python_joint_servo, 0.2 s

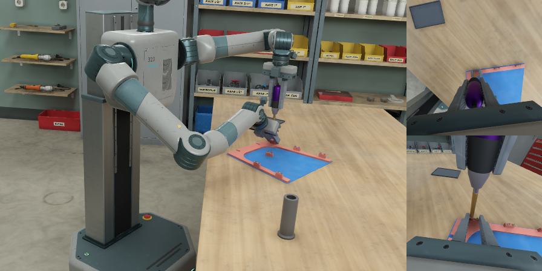R joints 57 2 -76 97 -123 52 1, 494 313 28, 5 79 -61, 100 -6 0, 28. L joints 102 61 -90 124 -79 96 -29, 485 316 175, 0 1 -100, 100 -6 0, 34. Torso joints 591. Base. Camera 1167 -1331 632, -50 80 -33, 84 54 6
right.servo_j([0.998, 0.028, -1.327, 1.696, -2.143, 0.916, 0.016])
right.gripper.move(0.028)
left.servo_j([1.787, 1.057, -1.570, 2.161, -1.386, 1.680, -0.510])
left.gripper.move(0.034)
torso.move(0.591)
base.move(0.000, 0.000, 0.000)

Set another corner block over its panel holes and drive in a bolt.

right.servo_j([0.998, 0.026, -1.329, 1.692, -2.146, 0.918, 0.016])
right.gripper.move(0.000)
left.servo_j([1.782, 1.058, -1.572, 2.162, -1.392, 1.676, -0.510])
left.gripper.move(0.000)
